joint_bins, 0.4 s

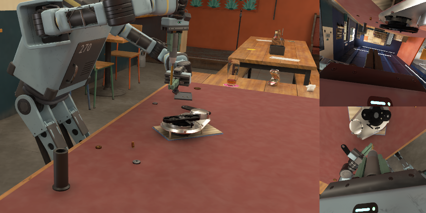R joints 127 15 -84 86 101 -100 102, 501 -33 323, 0 1 -100, -51 -86 -1, 31. L joints 79 34 -73 91 139 -37 97, 502 -22 160, 0 -98 -18, 100 0 0, 2. Torso joints 424. Base. Camera 906 -1508 532, -28 92 -29, 95 31 6

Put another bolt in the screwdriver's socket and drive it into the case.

128 128 128 128 128 128 128 1 129 128 128 129 128 128 129 0 128 128 128 128
